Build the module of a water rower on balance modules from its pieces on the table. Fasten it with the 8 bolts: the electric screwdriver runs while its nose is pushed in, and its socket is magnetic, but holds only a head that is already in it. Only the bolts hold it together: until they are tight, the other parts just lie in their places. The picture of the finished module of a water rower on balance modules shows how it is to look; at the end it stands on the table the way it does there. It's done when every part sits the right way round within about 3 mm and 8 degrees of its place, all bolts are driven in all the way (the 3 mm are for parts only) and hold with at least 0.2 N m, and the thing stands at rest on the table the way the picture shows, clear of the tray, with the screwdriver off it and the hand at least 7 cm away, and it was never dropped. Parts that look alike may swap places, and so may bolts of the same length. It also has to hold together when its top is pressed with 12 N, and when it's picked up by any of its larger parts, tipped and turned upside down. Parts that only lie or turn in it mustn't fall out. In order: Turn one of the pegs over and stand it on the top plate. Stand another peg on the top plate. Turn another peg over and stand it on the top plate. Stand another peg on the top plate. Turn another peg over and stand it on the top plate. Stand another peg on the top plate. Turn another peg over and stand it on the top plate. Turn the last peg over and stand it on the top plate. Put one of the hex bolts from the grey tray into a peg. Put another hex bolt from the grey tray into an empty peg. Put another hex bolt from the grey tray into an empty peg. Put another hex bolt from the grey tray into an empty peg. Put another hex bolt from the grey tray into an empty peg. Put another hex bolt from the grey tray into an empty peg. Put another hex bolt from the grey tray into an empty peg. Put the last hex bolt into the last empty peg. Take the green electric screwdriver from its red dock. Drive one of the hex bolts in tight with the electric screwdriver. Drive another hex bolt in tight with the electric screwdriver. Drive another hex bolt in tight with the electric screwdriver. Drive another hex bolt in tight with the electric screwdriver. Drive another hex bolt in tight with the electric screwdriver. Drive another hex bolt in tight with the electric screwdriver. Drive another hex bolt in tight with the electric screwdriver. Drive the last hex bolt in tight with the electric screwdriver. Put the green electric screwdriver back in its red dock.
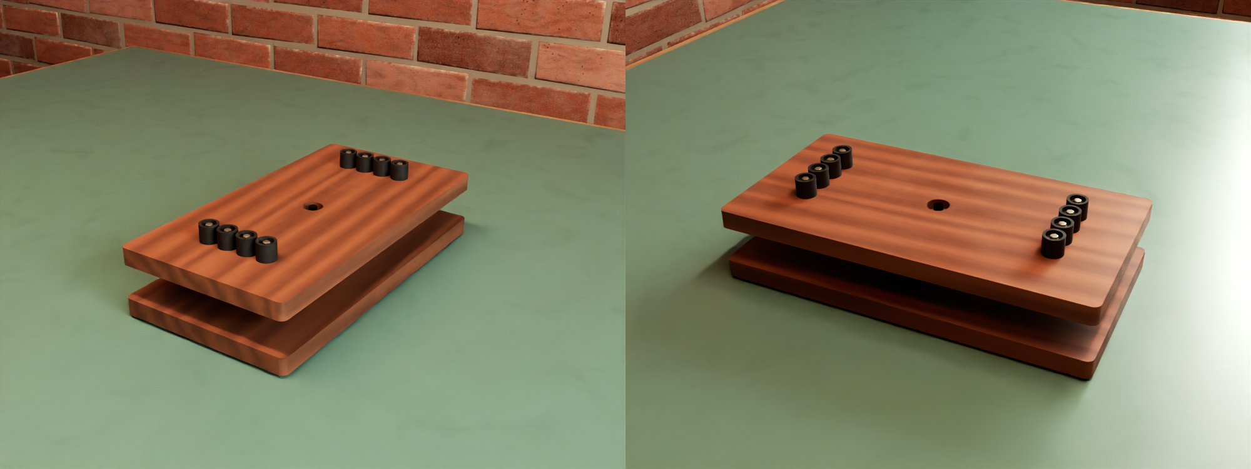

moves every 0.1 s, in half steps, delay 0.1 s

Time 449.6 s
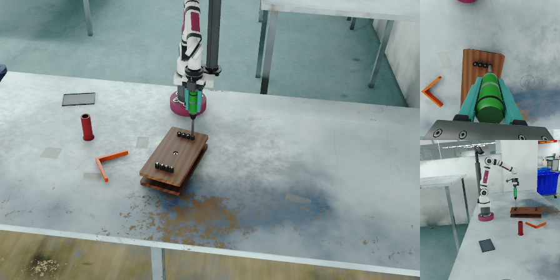C538 R492749609502600499597498476034

hold
R500508500
hold
hold
hold
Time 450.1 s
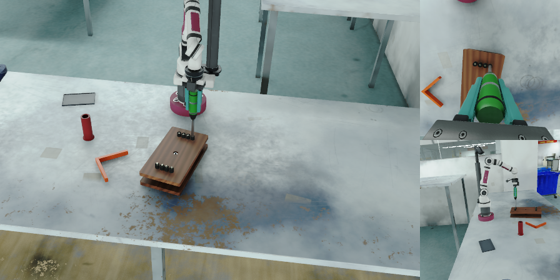C538 R492750609502600499597498476034

hold
hold
hold
hold
hold
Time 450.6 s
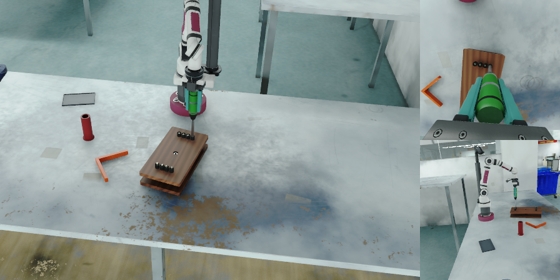C538 R492750609502600499597498477034

hold
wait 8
R500504500
R500500500
R500496500
R500490498
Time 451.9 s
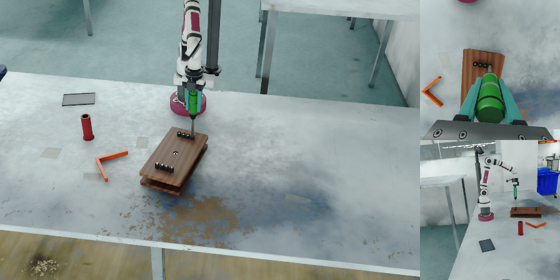C538 R492749609502600499597498476034

R498484492
R495476482
R491478466
R486484447500500500500
R481490425502500500500
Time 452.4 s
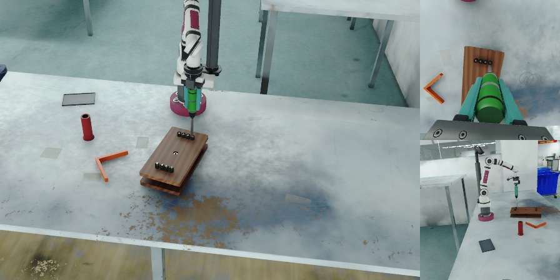C538 R491746606502600499597498476034

R477494409
R476496401
R474498399
R474500401
R475502405
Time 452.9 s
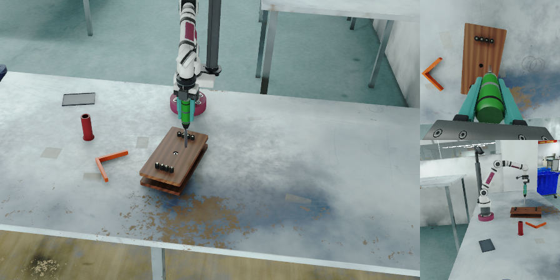C538 R485744583502600501597498475034

R479502417
R482500433494500500500
R488500454
R491500470
R497498486
